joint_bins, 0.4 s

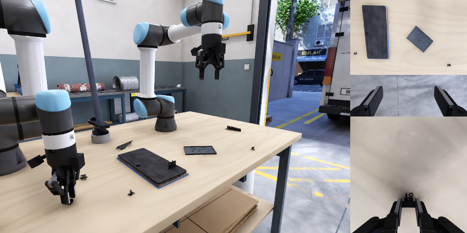R joints -1 9 133 142 89 -46, 473 -290 35, 0 2 -100, -70 72 1, 24. L joints 7 5 83 88 90 7, 571 226 361, 0 0 -100, 0 100 0, 85. Camera 1067 -408 379, -72 66 -22, 67 74 0

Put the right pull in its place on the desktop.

128 125 127 124 128 128 0 128 128 128 128 128 128 255
